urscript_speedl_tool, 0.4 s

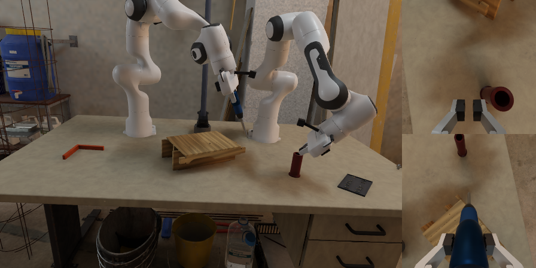R 141 203 1013, 38 92 -7, -25 3 -97, 37. L 411 380 931, -63 74 23, 35 0 94, 10. Camera 515, 2 33 94, 100 -5 0

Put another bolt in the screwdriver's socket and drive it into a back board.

speedl(in_tool([-0.193, -0.100, -0.055, 0.00, -0.09, -0.01]), a=5) # right
rq_move(169) # right
speedl(in_tool([-0.202, 0.047, -0.098, -0.21, -0.61, 0.33]), a=5) # left
rq_move(223) # left
